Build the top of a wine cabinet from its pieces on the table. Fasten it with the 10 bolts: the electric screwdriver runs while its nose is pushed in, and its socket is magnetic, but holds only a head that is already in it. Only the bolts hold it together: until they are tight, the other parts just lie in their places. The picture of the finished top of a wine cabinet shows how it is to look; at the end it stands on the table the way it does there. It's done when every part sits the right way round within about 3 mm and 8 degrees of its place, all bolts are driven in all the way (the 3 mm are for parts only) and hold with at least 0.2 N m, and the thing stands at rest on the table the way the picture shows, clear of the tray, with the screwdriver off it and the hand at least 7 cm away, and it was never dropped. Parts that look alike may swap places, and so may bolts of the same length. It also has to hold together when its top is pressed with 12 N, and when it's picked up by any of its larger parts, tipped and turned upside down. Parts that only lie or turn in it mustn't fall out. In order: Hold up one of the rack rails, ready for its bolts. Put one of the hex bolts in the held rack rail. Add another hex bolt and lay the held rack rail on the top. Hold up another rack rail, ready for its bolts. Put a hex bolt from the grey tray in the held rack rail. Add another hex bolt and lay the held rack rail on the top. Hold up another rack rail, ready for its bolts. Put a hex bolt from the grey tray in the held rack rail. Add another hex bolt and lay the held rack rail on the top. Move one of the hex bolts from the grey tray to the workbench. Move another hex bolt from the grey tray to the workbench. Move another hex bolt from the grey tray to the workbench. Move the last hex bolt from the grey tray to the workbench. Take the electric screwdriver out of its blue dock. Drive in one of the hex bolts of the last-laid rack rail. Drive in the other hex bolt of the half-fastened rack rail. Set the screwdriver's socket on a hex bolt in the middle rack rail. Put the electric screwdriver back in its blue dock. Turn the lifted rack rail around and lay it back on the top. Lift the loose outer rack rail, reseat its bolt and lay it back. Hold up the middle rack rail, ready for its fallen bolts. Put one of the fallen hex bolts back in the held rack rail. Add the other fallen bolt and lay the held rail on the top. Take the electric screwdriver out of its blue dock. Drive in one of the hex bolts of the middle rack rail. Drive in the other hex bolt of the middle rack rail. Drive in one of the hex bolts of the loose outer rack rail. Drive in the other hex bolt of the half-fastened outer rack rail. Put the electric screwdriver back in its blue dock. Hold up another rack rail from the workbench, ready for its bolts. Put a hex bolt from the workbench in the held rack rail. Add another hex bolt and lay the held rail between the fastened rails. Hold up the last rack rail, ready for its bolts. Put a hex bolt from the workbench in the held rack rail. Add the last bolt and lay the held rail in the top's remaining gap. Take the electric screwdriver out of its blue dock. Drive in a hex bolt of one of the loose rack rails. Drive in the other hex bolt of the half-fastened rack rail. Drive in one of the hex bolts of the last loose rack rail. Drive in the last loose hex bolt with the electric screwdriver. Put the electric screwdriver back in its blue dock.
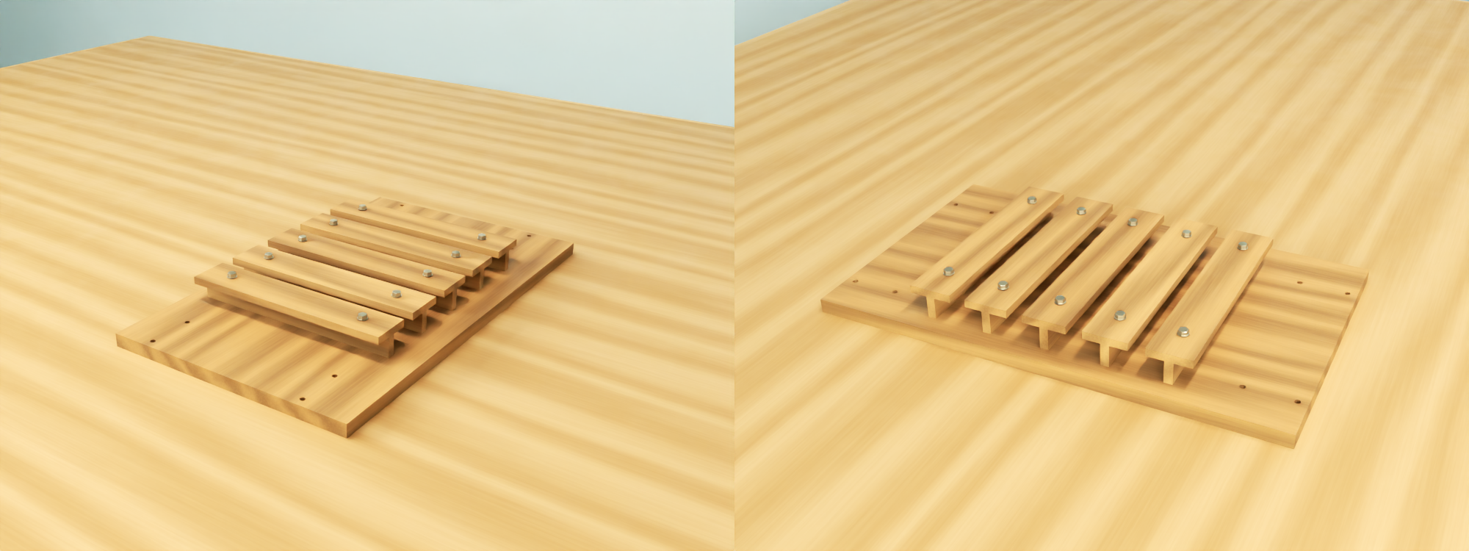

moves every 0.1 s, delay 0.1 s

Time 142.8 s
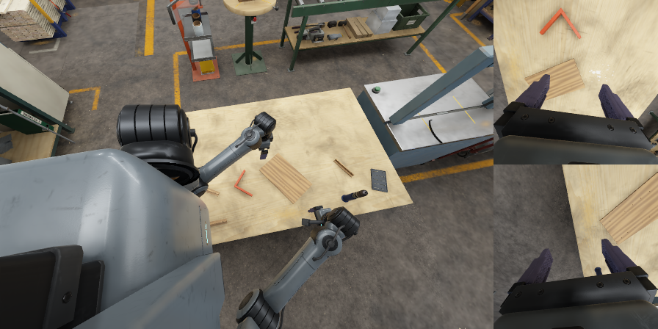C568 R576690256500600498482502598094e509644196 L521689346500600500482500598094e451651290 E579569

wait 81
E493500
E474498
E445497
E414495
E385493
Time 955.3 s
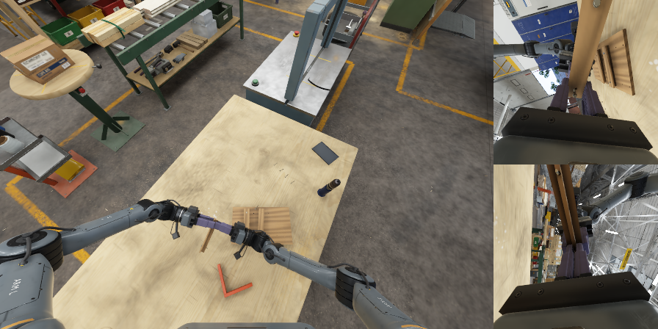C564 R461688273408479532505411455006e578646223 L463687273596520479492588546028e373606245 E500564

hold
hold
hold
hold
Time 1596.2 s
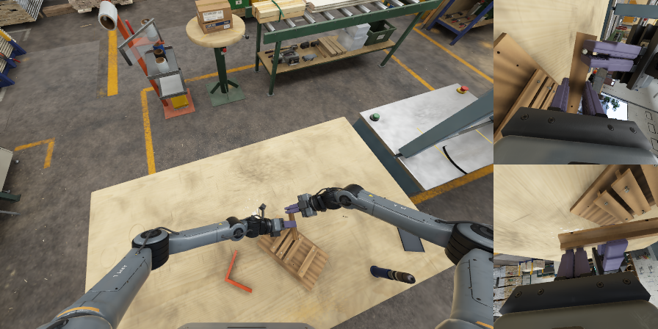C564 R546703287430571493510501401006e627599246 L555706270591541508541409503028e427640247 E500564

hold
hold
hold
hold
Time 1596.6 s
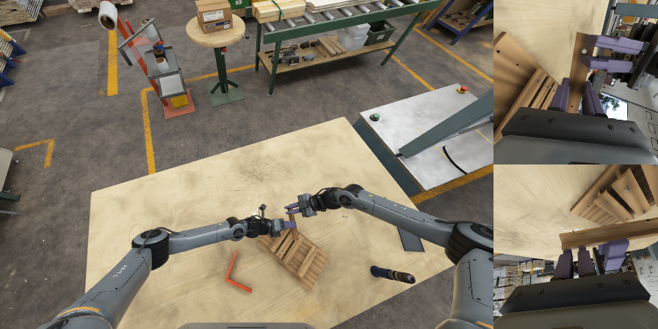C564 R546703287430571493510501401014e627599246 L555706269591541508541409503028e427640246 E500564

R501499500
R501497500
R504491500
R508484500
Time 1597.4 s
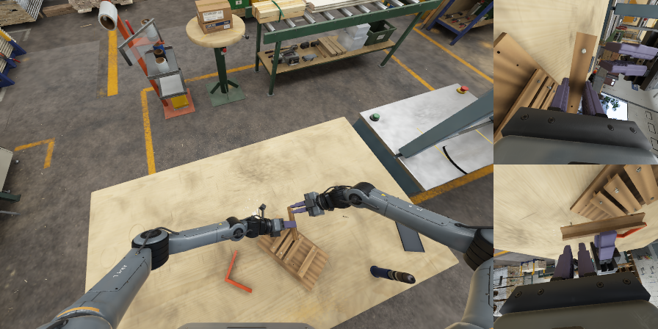C564 R555696287431573495508501400014e633593241 L555706270591541508541409503028e427640247 E500564

R543514500499506495500
R545517499500506494500e506495492
R545518499500506494500
R545518500499506494500
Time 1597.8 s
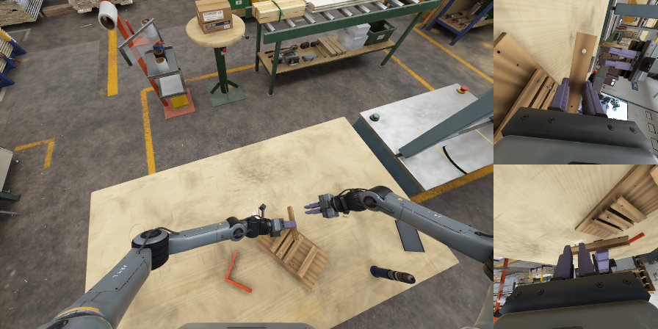C564 R574703287438578500499500400014e636591236 L555706270591541508541409503028e427640247 E500564

R544519499499506494500
R544519498500506494500
R545518498500506494500
R545518499499506494500
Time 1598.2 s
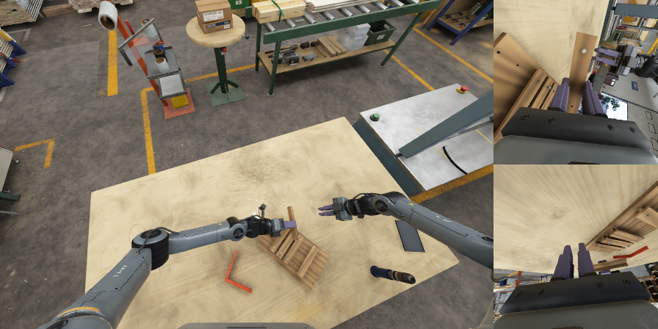C564 R594711286445583505490499401014e637592234 L555706270591541508541409503028e427640247 E500564

R544518500499506493500
R544518500500506493500
R543517499500506494500
R540516499500506495500
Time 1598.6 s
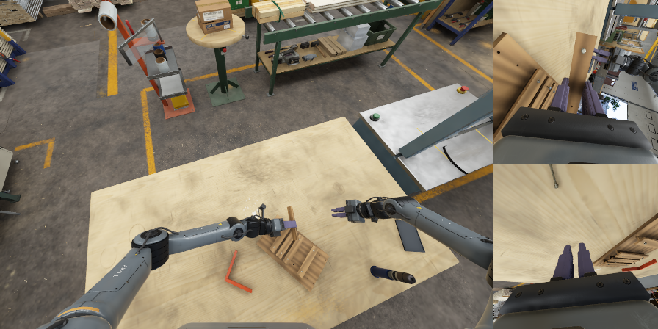C564 R614719286454588509480500402014e636595234 L555706270591541508541409503028e427640247 E500564

R531512499500504495500
R521508499500503496500
R512505500
hold
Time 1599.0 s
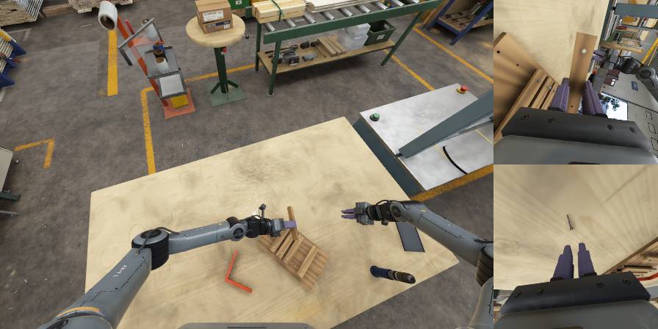C564 R626724286459591511475501403014e634598235 L555706270591541508541409503028e427640247 E500564

hold
hold
hold
hold
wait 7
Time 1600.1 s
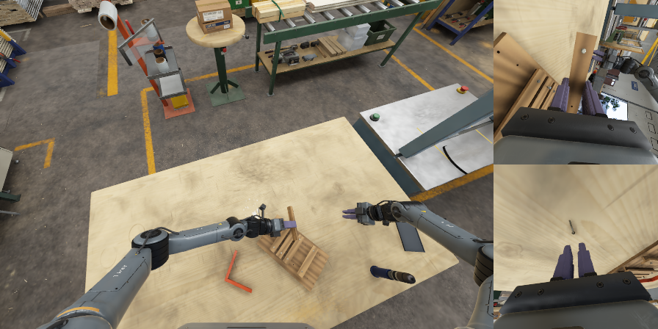C564 R627724286460591512475501403014e634598235 L555706270591541508541409503028e427640247 E500564

hold
R500503500
R501506500499498500500
R501511499499497500500
R502514500500497500500
R502513499
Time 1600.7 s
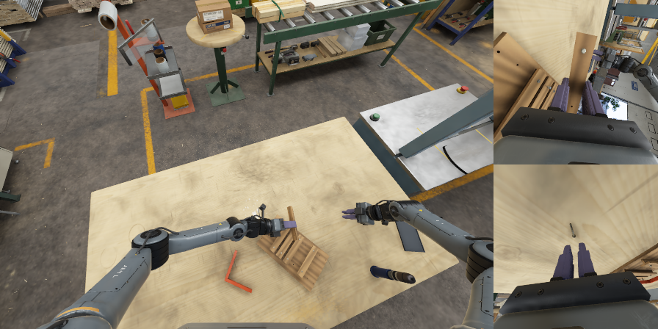C564 R627728285459591510477500403014e631602238 L555706270591541508541409503028e427640247 E500564

R501510499500499500500
R500507500500499500500
R500505500
hold
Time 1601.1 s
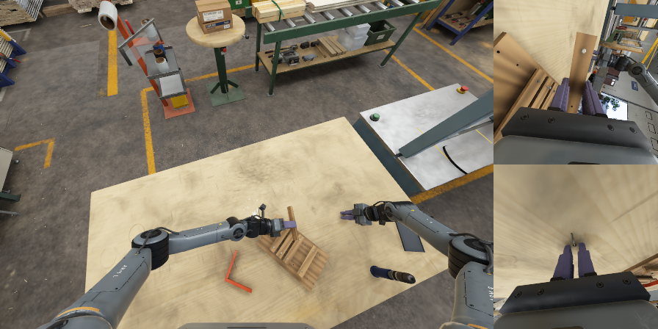C564 R627731285459591509479500402014e629605239 L555706270591541508541409503028e427640247 E500564

hold
hold
hold
hold
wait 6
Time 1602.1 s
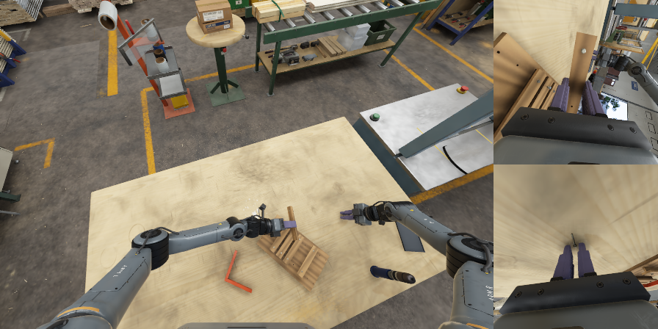C564 R627731285459591509479500402014e629605239 L555706270591541508541409503028e427640247 E500564

R500502499500500499486
hold
hold
hold
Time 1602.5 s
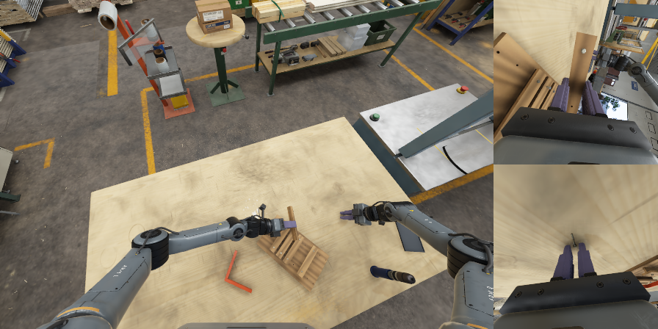C564 R628732286459591510479501402006e629605239 L555706270591541508541409503028e427640247 E500564

R500502498
hold
hold
hold
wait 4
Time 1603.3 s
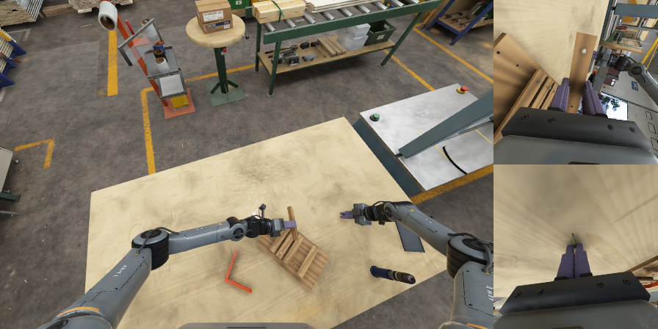C564 R628732286459591510479501402006e629605239 L555706270591541508541409503028e427640246 E500564

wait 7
R500500498
R499495497
R496487498500500501500e510484497
R492479498500499502500
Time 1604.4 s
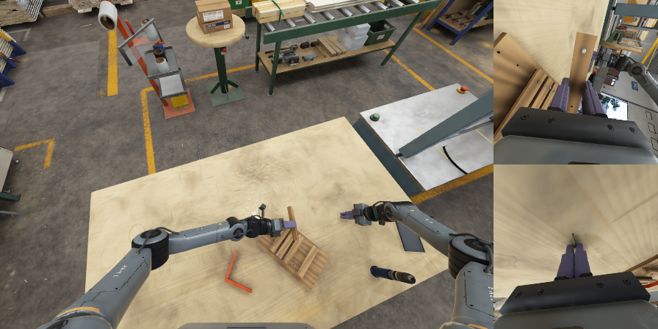C564 R627730285459591509479500402006e631602238 L555706269591541508541409503028e427640247 E500564

R483475496500498502500
R473476492500497503500
R463479489500496505500
R457481487500495506500
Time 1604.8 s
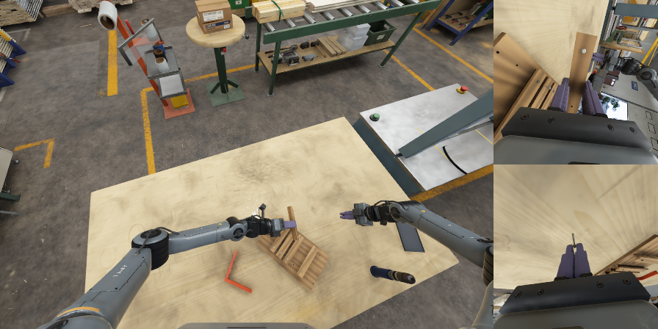C564 R618720282456589508483500401006e637592232 L555706270591541508541409503028e427640247 E500564

R455482487500495506500
R456483486500495506500
R456483486501495506500
R456483486501495506500
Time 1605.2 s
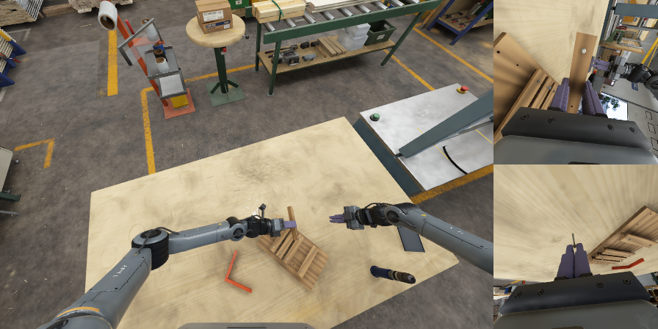C564 R598712276448585505490500400006e640588228 L555706270591541508541409503028e427640247 E500564

R456483486500495506500
R456483486500494506500
R456483486500494506500
R455483486500495506500e500498502
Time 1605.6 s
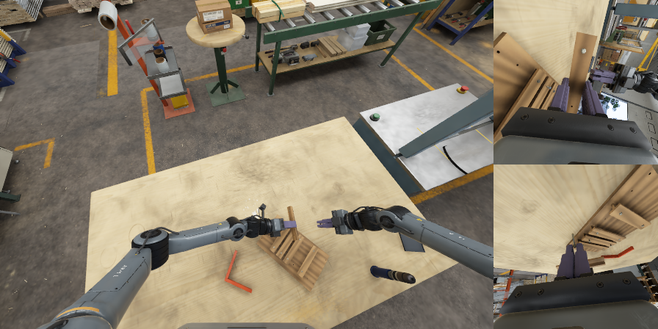C564 R578704270441580501499500400006e641587226 L555706270591541508541409503028e427640247 E500564

R455483486500495506500
R456482486500495506500
R457482487500495505500
R459485488501496505500
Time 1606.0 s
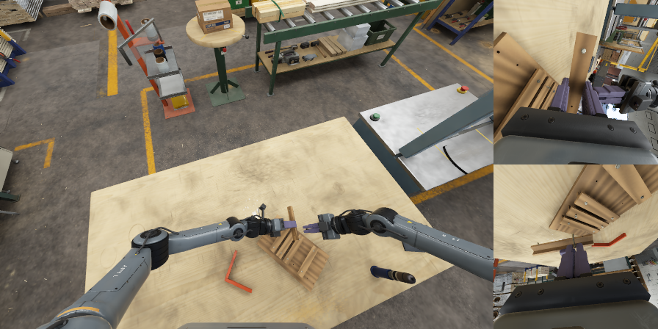C564 R558696263434575496506500400006e640587228 L555706270591541508541409503028e427640247 E500564

R464493490501496504500
R472502492500497503500
R481510495
R489515498500500501500
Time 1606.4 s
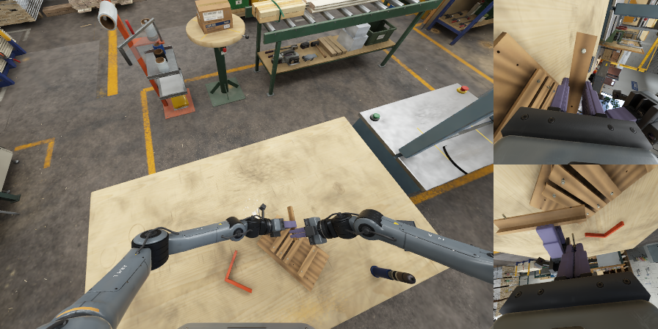C564 R544694259431572493512501401006e637592232 L555706270591541508541409503028e427640247 E500564

R494513499
R497509500
R500505500
hold
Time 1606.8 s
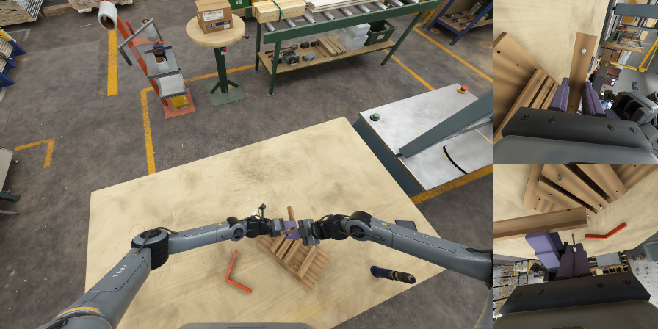C564 R541699259430571493511501401006e636595233 L555706270591541508541409503028e427640247 E500564

R500500500
hold
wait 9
R501501500
R502503500
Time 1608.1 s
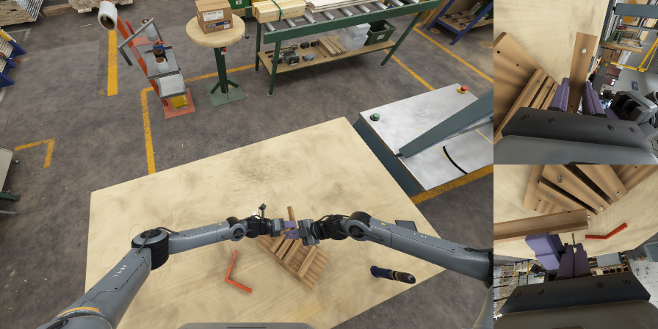C564 R541699259430571493511501401006e636595233 L555706270591541508541409503028e427640247 E500564

R503504500
R503503500
R503502500e499498503
R503502500
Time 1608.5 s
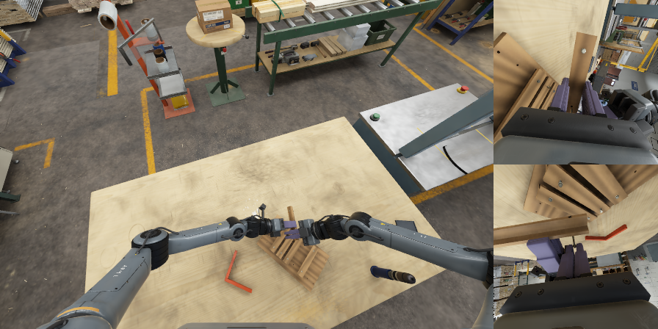C564 R543701259430571493511501401006e636595234 L555706270591541508541409503028e427640247 E500564

R503501500
R502501500
R502501500
R502501500
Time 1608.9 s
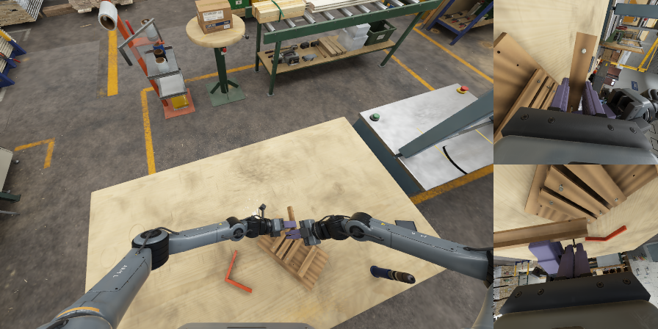C564 R544701259430571493511501401006e636595234 L555706270591541508541409503028e427640246 E500564

R502501500
hold
hold
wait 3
R502501500
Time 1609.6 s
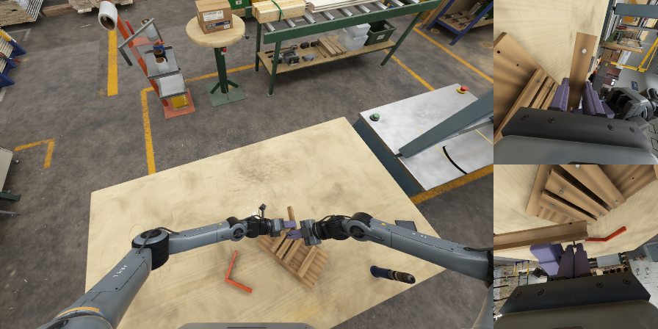C564 R544702259430571493511501401006e636595233 L555706270591541508541409503028e427640247 E500564

R504503500
R506503500
R506503500
R505502500
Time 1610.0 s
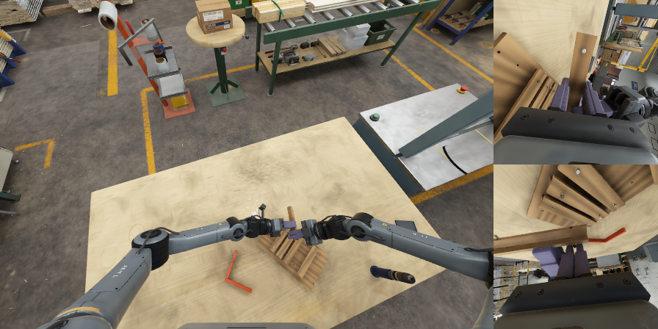C564 R546703259430571493511501401006e636595233 L555706270591541508541409503028e427640247 E500564

R504502501
hold
R501501500
hold
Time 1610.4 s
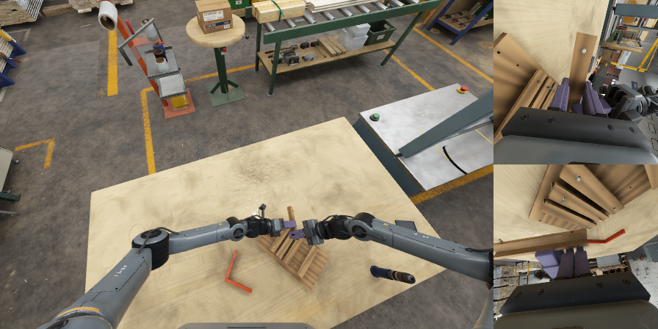C564 R548703259430571493511501401006e636595233 L555706270591541508541409503028e427640247 E500564

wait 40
R500500500500500500514
R500500500500500500508
hold
hold
hold
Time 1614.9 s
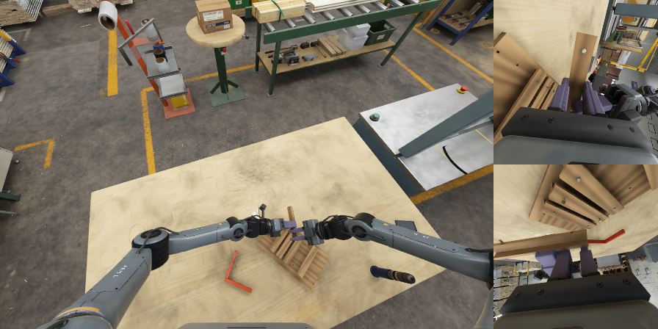C564 R548703259430571493511501401014e636595233 L555706270591541508541409503028e427640247 E500564

hold
hold
R500499500
R501498500
R502494500
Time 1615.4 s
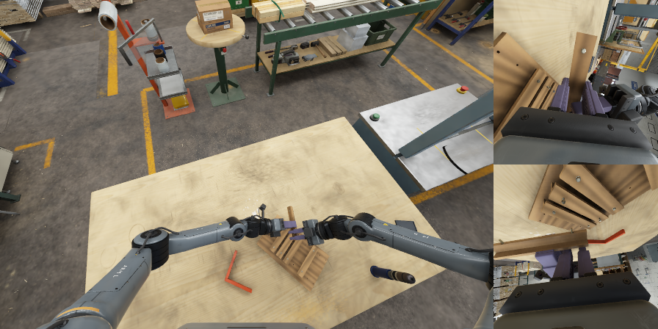C564 R548703259430571493511501401014e636595233 L555706270591541508541409503028e427640247 E500564

R504489500
R508484502500500499500
R511481503500500498500 L500500500
R517484504500502494500 L496501500499500503500
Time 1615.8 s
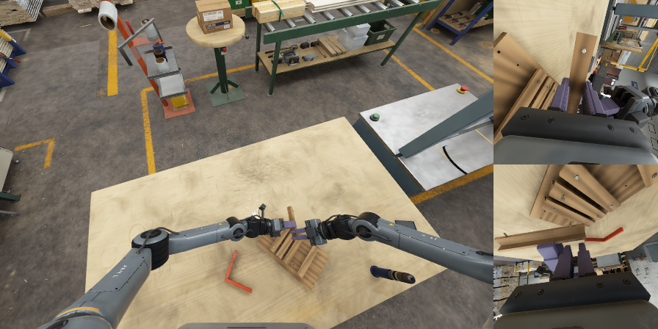C564 R550698260431572493511501401014e639590229 L555706270591541508541409503028e427640247 E500564

R523488505500503490500 L490502500499499506500
R528493507499505487500 L478503501498498512500
R532498509499506484500 L466505502496496518500
R534501509499506482500 L457506503495496523500
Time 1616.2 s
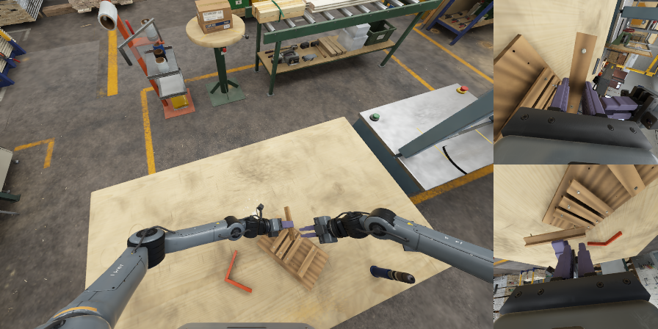C564 R562693262444582497505499400014e642584225 L548707270584553509553415507028e420637249 E500564

R534502509500506482500 L452507503494496526500e481483517
R535502509500506482500 L448508503493495528500
R536501510499506482500 L446508503493495529500
R536500509499506482500 L446507502494495529500
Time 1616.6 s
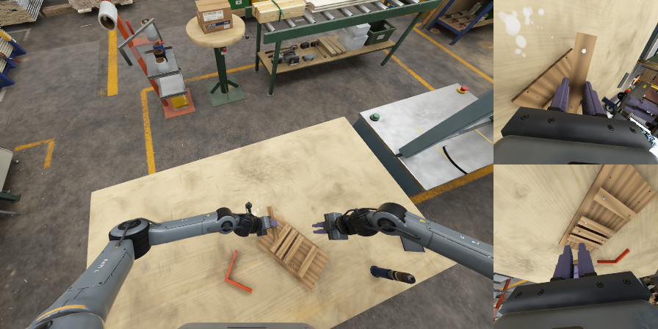C564 R578694266468595500496499400014e642581224 L526710271556582508580443519028e413630255 E500564

R535500509500506482500 L446506502494495529500
R531500508500506483500 L449504502494495528500
R526500507499505486500e497499511 L452503502494495526500
R518500505499503490500 L462501502495496520500
